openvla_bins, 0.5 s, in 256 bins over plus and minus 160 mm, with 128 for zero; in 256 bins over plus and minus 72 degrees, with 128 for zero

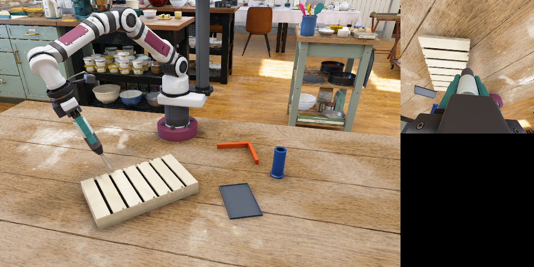R -323 9 901, 27 76 59, -51 -41 76, 35. Camera 1376, 0 -88 -47

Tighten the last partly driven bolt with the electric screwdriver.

119 128 122 133 132 120 3
